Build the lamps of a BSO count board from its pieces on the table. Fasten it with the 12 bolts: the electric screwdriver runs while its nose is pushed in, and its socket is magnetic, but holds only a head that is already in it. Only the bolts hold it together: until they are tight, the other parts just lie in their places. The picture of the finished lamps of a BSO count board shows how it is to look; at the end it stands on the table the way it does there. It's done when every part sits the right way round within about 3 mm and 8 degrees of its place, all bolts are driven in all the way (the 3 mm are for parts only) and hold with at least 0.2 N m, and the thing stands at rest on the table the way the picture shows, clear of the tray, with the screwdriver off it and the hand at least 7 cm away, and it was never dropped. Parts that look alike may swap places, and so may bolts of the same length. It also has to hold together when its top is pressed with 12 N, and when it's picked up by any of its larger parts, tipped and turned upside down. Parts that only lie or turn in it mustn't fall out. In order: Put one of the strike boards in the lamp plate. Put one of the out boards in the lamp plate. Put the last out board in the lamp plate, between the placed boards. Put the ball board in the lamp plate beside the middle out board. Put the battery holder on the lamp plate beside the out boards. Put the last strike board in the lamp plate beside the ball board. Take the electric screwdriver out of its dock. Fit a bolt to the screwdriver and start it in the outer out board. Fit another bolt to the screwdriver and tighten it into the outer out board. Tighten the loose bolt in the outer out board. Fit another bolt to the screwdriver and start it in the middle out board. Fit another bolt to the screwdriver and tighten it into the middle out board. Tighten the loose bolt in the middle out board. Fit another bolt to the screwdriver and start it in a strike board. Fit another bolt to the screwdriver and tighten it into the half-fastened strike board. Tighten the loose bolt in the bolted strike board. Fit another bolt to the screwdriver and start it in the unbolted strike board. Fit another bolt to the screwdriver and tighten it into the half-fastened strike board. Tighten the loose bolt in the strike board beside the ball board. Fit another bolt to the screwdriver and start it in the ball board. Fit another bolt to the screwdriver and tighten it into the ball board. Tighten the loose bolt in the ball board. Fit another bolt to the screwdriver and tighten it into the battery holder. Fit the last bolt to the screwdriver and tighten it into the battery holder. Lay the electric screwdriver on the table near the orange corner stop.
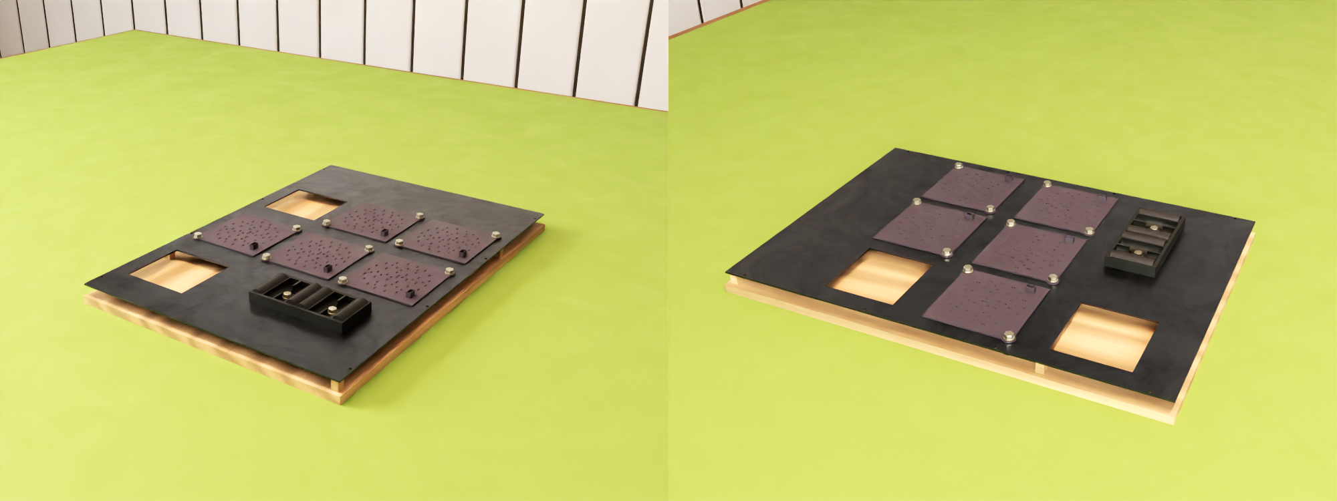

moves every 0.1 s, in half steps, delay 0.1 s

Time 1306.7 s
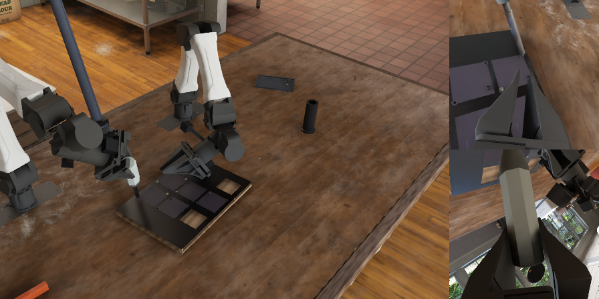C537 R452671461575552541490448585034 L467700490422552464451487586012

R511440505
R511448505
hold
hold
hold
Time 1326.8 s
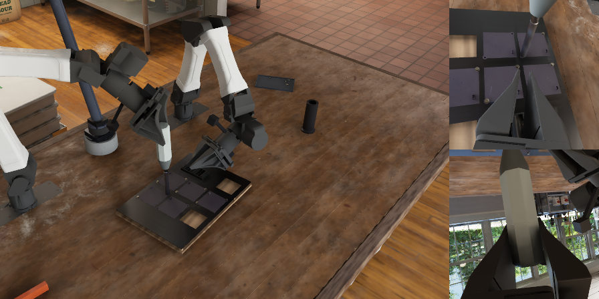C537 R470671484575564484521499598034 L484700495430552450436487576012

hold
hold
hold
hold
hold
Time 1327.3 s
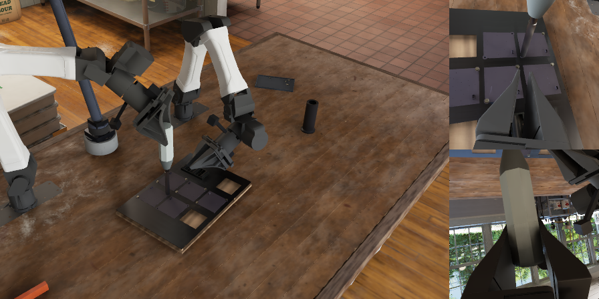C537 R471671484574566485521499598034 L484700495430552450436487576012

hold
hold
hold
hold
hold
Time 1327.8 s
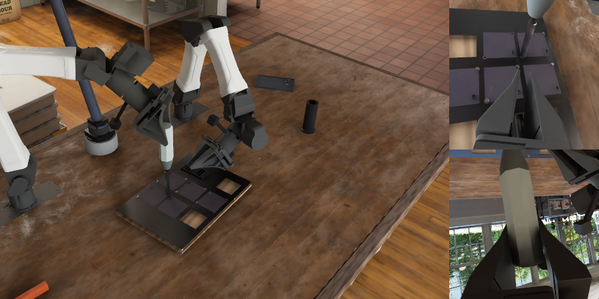C537 R471671484574566485521499598034 L484700495430552450436487576012

hold
hold
hold
hold
hold
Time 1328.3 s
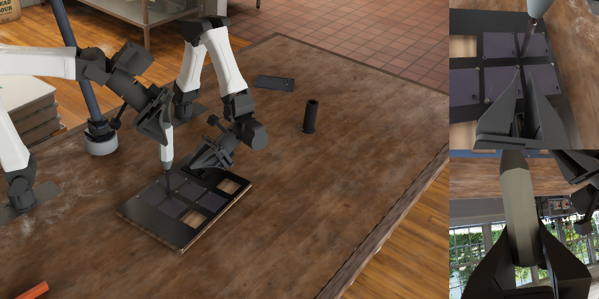C537 R471671484574566485521499598034 L484700495430552450436487576012

hold
hold
hold
hold
hold
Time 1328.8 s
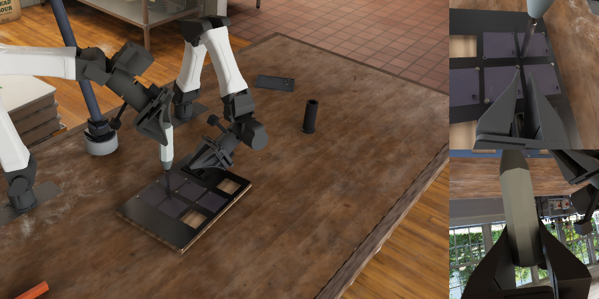C537 R471671484574566485521499598034 L484700495430552450436487576012

hold
hold
hold
hold
hold
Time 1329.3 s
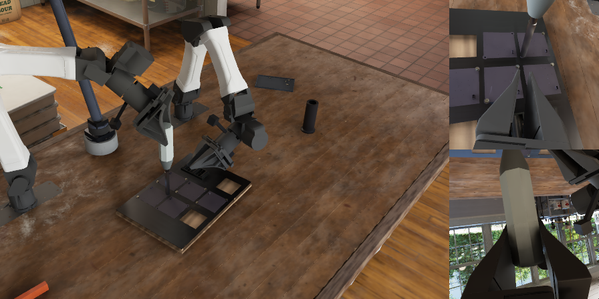C537 R471671484574566485521499598034 L484700495430552450436487576012

hold
hold
hold
hold
hold
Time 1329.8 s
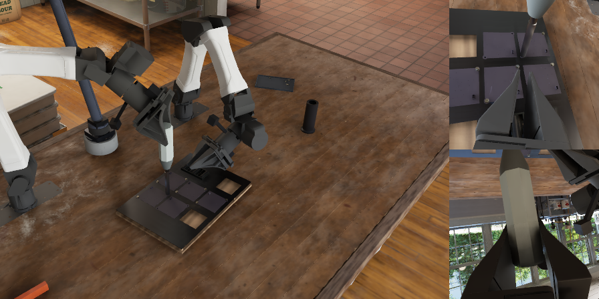C537 R471671484574566485521499598034 L484700495430552450436487576012

hold
hold
hold
hold
hold
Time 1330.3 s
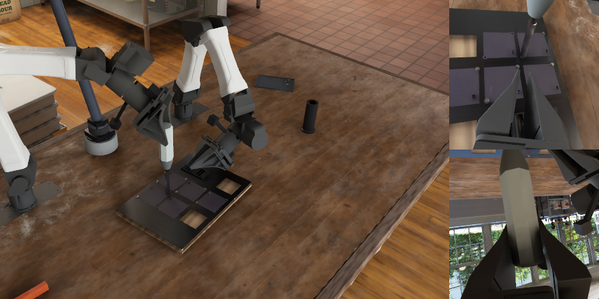C537 R471671484574566485521499598034 L484700495430552450436487576012

hold
hold
hold
hold
hold
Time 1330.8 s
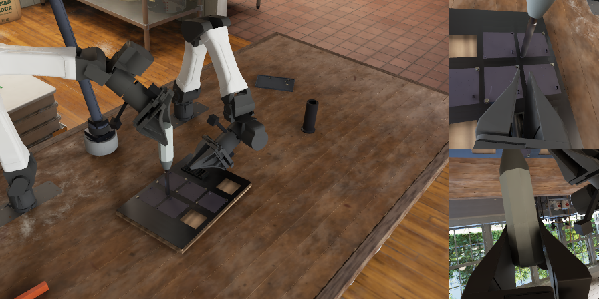C537 R471671484574566485521499598034 L484700495430552450436487576012

hold
hold
hold
hold
hold
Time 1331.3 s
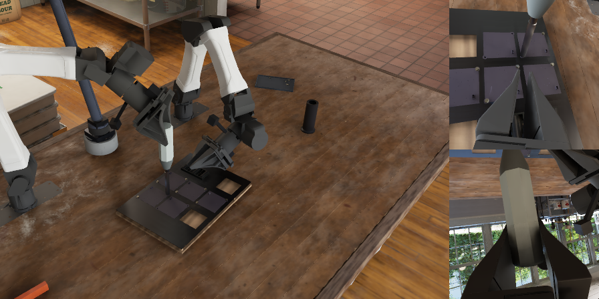C537 R471671484574566485521499598034 L484700495430552450436487576012

hold
hold
hold
hold
R512482501
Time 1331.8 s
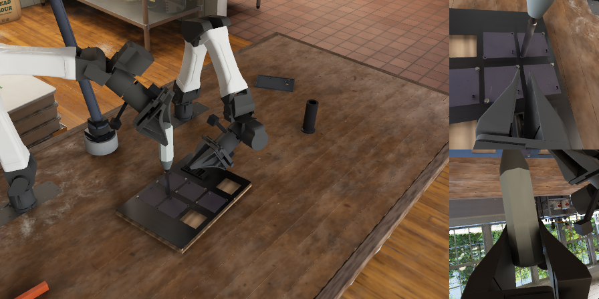C537 R471671484574566485521499598034 L484700495430552450436487576012

R508492502501500496500
R500506502500500500500
R485526500498498508500
R471546501497498518500
R456568501497496528500
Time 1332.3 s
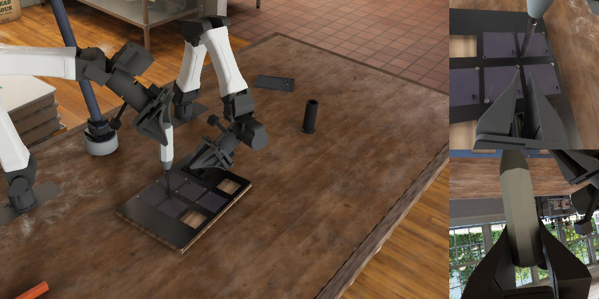C537 R470671484574566485520500598034 L484700495430552450436487576012

R444584502497496536500
R435596502497496543500
R427604502496496547500
R425604502496496548500
R425604502
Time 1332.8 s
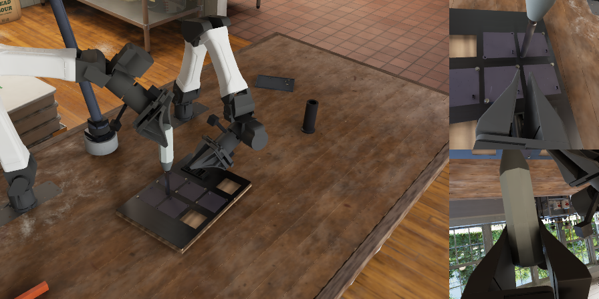C537 R470672484574566484520500598034 L484700495430552450436487576012

hold
R428604500
R428604500
hold
R428604500
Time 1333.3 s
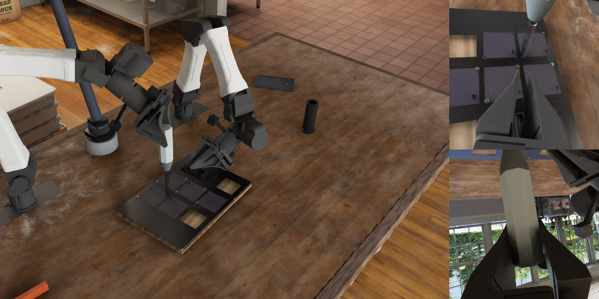C537 R470672484574566484520500598034 L484700495430552450436487576012

hold
hold
R428604500
hold
hold
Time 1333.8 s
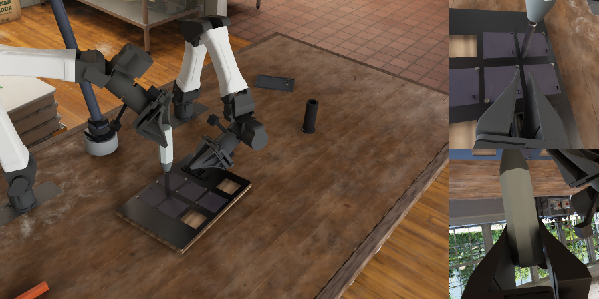C537 R470673484574566484520500598034 L484700495430552450436487576012

hold
hold
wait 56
R433596497496498547500
R439586495495498544500
R450570495497498536500
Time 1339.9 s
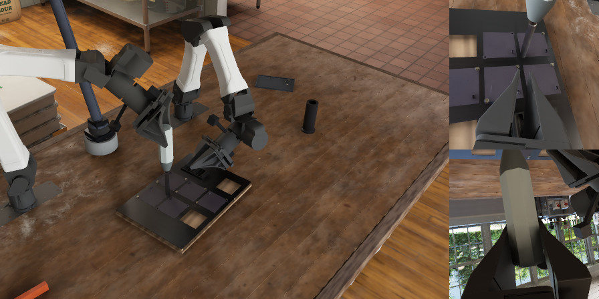C537 R470673484574566485520501598034 L484700495431552450436487576012

R464552495497500528500
R477530494499500518500
R488512491503500511500
R495504480513502507500
R501500465521502505500
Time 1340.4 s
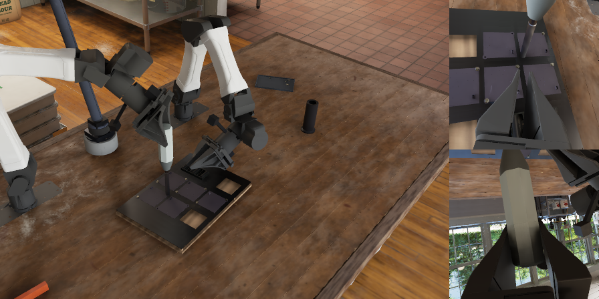C537 R470671483574566486520498598034 L484700495431552450436487576012

R504504452530502505500
R505508439536504505500
R507512434538504506500
R508512430538504504500
R510512430535502501500
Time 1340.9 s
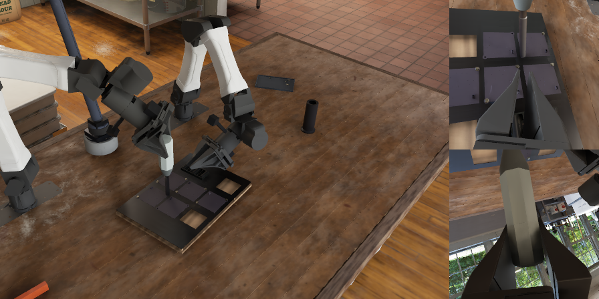C537 R472672472572569504521473594034 L484700495431552450436487576012

R511508435533502498500
R511498447526502494500
R514486462518502492500
R517470475511500488500
R520454487506498485500
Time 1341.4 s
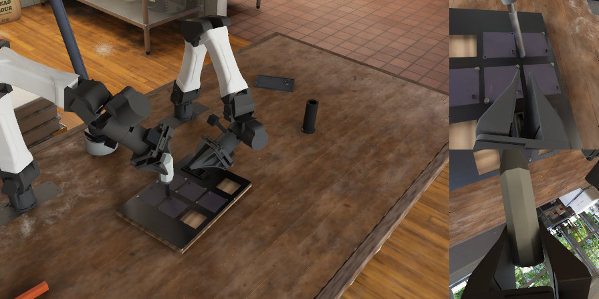C537 R472675464572567518523453585034 L484700495431552450436487576012

R520438495501496482500
R522426502
R523426500
R523430500501496480500
R522440502
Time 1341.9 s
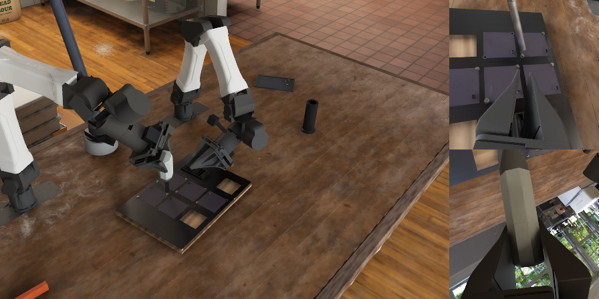C537 R472670463572567518522452585034 L484700495431552450436487576012

hold
R520454501500496484500
hold
hold
hold
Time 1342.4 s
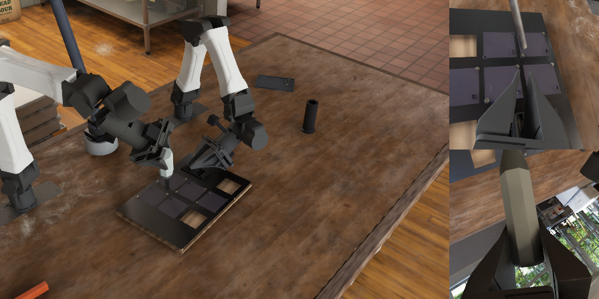C537 R472669463572567519522452585034 L484700495431552450436487576012

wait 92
L500490502499500498500
L502482500499498496500
L507474512497498489500
L515468529494498482500
L525470554492496473500
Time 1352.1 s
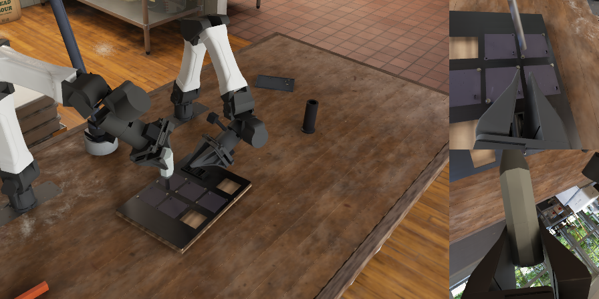C537 R472669463572567519522452585034 L485697496433554449435492576012

L540476578492496467500
L547484599490496465500
L552490610493498463500
L550492618495502464500
L551492624497504464500
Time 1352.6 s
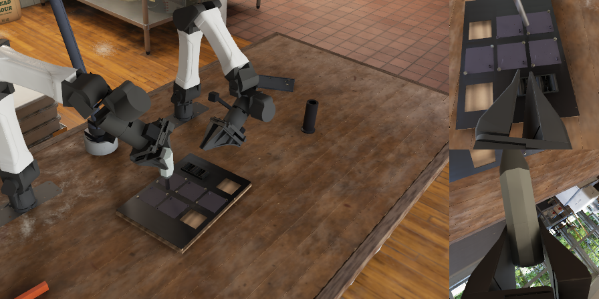C537 R472669463572567519522452585034 L494694512449564443434512574012

L553490623497506464500
L556492622499506465500
L558492620501508463500
L561492617501508463500
L563494615503508464500
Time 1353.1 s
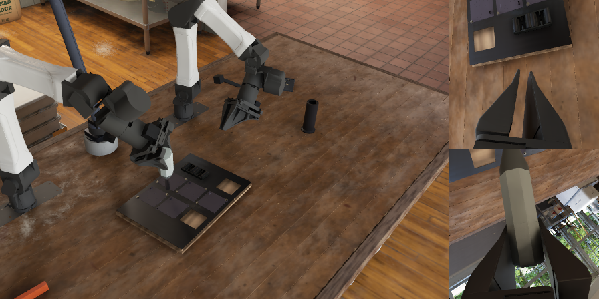C537 R472669463572566519522452585034 L507693537465575443441530575012

L563500617506510467500
L564502620508512469500
L564506620511512472500
L562508619513512474500
L563512617512514476500
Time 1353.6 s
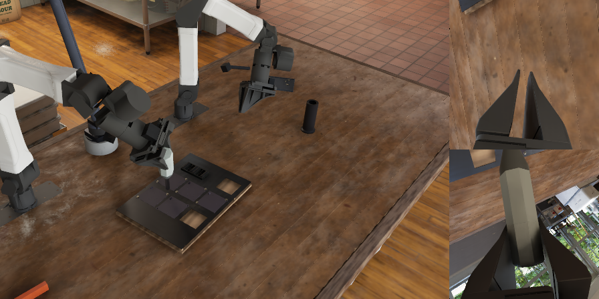C537 R472669463572566519522452585034 L521693564481584450456539581012

L562514619514516477500
L564518622516516477500
L564518622518514480500
L566518622519514482500
L565520618519516484500
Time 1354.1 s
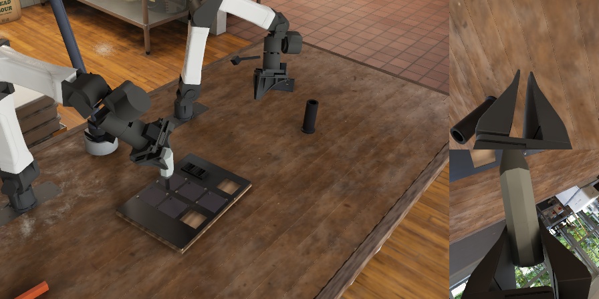C537 R472669463572566519522452585034 L533696586490591460470536589012

L565522618520516487500
L565526618521516491500
L565528618520516493500
L563528617520518495500
L561528619519518499500
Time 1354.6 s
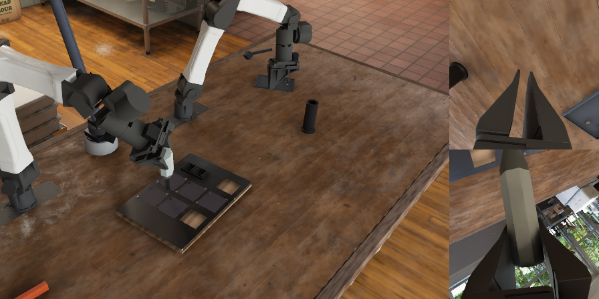C537 R472669463572566519522452585034 L546700610494597475484524596012

L562530621521520499500
L564532620521520497500
L560536612524518496500
L554540603522516493500
L541542581519514497500
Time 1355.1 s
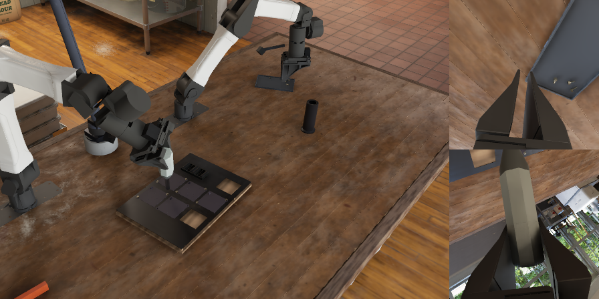C537 R472669463572566519522452585034 L560705635495599491499509600012

L529544555514512502500
L517538529509510504500
L507530514505508505500
L504520507503506505500
hold
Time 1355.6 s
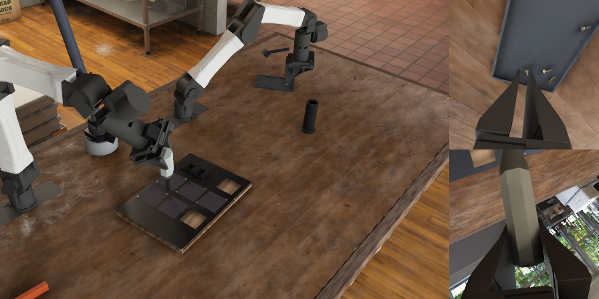C537 R472669463572566519522452585034 L563712643492600499506502600012

L506510501
hold
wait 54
L502510500500502502500
L502512500
L502514500497504503500
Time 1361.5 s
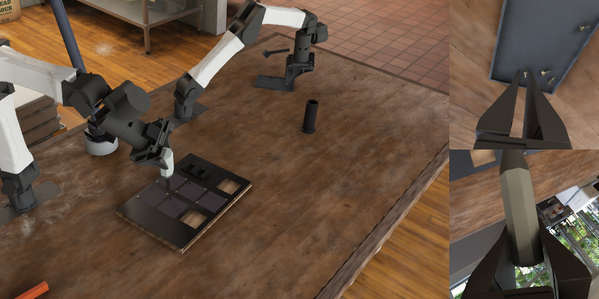C537 R472669463572566519522452585034 L564713643492600499507501600012

L502516500
L502518499497506503500
L502520500497506503500
L502522500497506505500
hold
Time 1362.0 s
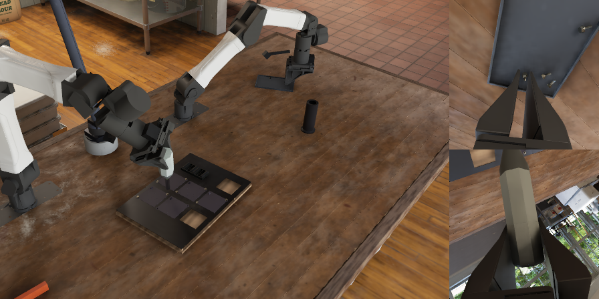C537 R472669463572566519522452585034 L564715643490599498509503600012

L502512500
hold
hold
L502510499498502501500
hold
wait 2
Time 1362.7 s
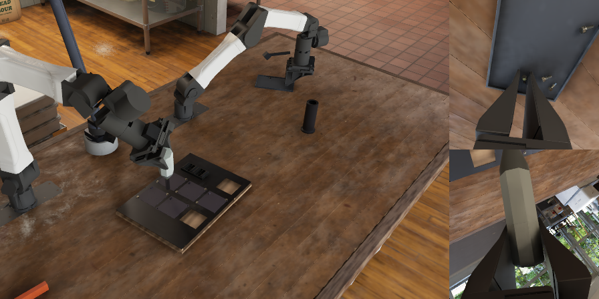C537 R472669463572566519522452585034 L564715643489599498510504599012

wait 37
L502510499498502501496
hold
hold
hold
hold
hold
hold
hold
hold
hold
hold
hold
hold
hold
hold
hold
hold
hold
hold
hold
hold
hold
hold
hold
hold
hold
L500508498498502500500
L502498499500500498500
L500486498503498497500
L490480499503496497500
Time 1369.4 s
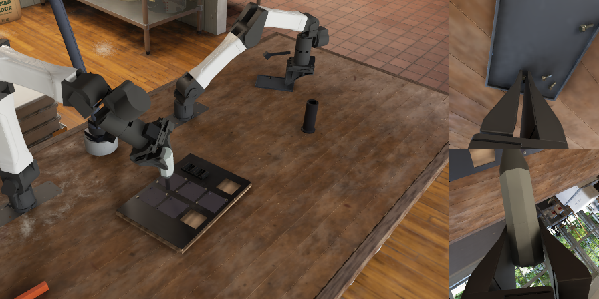C537 R473669463572566519522452585034 L564715644489599498510503599007

L478474498500494498500
L470476495500494498500
L466484495501492496500
L468494498
L477502500
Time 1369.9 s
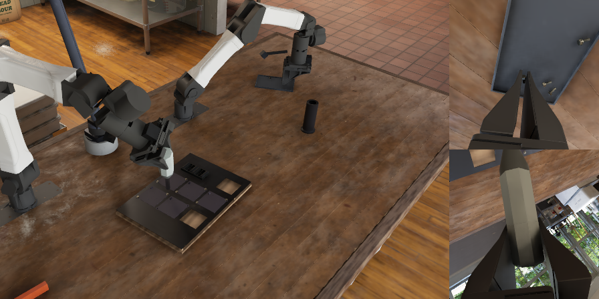C537 R473669463572566519522452585034 L559714642489599498507503600007

L485506500500496498500
L492506498
L494502499
hold
hold
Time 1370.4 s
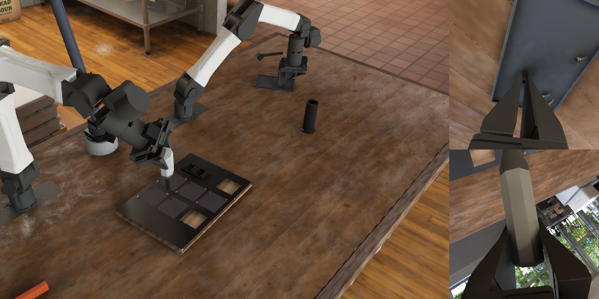C537 R473669463572566519522452585034 L556715642490599498506503600007

L498498500500498500500
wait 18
L498496500500498500508
hold
hold
hold
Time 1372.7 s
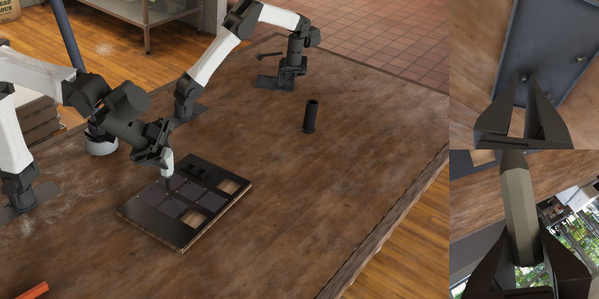C537 R473669463572566519521452585034 L556715642490599498506503600015

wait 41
L500492500
L502490500500496500500
L501488502500494500500
L503490503502490500500
L505492503501482502500
L509496504501474502503
L513500505501468502500
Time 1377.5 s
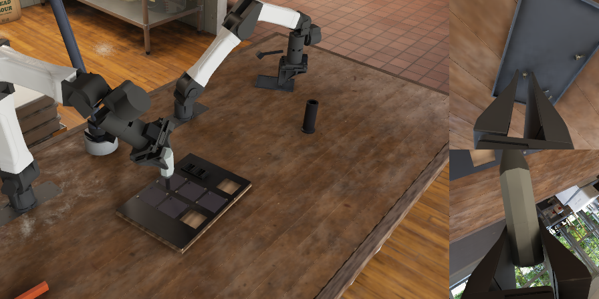C537 R473669463572566519521452585034 L557713642490599498499502600015

L514504503503466503495
L512504503501472502500
L507504504501480502500
hold
L501506502
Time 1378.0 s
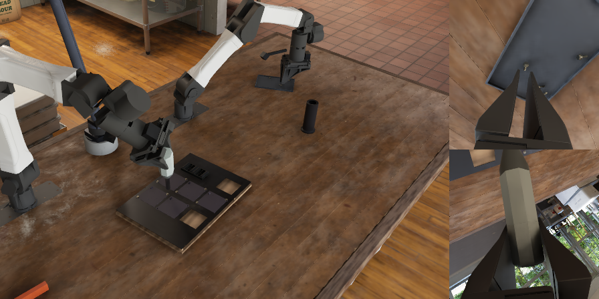C537 R473669463572566519521452585034 L560712642489599497480501598013

L500506502500496502500
L499506504
hold
hold
hold
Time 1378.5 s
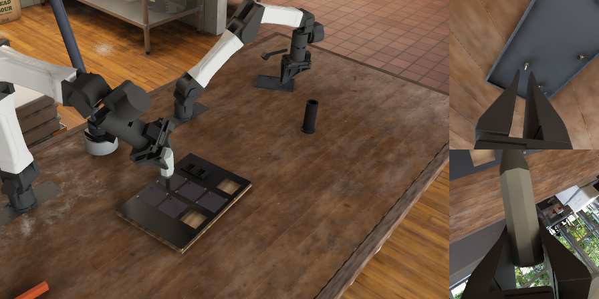C537 R473668463572566519521452585034 L560712642489599497480501598013

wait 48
L500506500500498500500
L500508502500496500500
L497512503
L496518501500494502500
L496522501
L498520501
L497518503500496502500
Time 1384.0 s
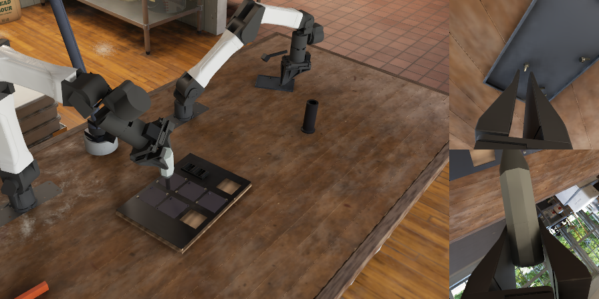C537 R473668463572566519521452585034 L560714643490599498478500598013

L495516503
L496516501500496502500
hold
hold
hold
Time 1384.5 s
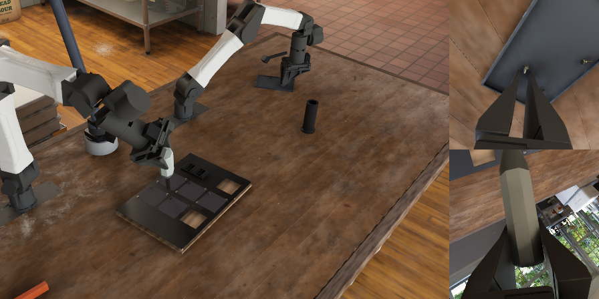C537 R473668463572566519521452585034 L560715643490599498477500597013

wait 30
L496508501500498502497
hold
L498508501500498502497
hold
L497508503500498502497
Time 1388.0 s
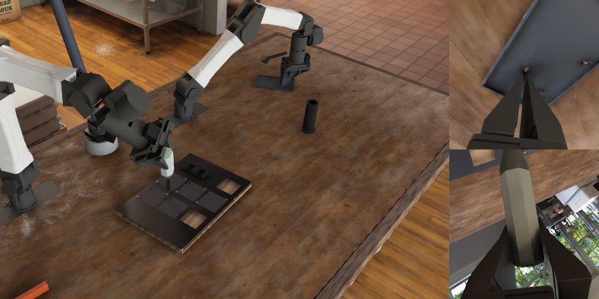C537 R473668463572566519521452585034 L560715643490599497477500597005

hold
hold
hold
hold
L498508501500498502506
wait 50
